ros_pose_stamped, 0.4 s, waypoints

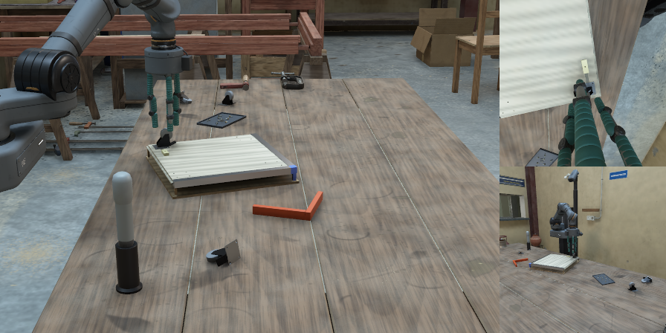R 384 509 109, 0 -1 -100, -66 -76 1, 50. Base. Camera 586 -1400 649, 1 94 -33, 100 -1 -1
pose: {position: {x: 0.3835, y: 0.5086, z: 0.1089}, orientation: {x: 0.937, y: -0.350, z: 0.002, w: 0.006}}
gripper: {position: 0.0497}
base: {forward: 0.0000, left: 0.0000, turn_left: 0.000}

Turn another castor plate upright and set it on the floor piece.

pose: {position: {x: 0.3837, y: 0.5102, z: 0.1355}, orientation: {x: 0.937, y: -0.350, z: 0.002, w: 0.008}}
base: {forward: 0.0000, left: 0.0003, turn_left: 0.000}
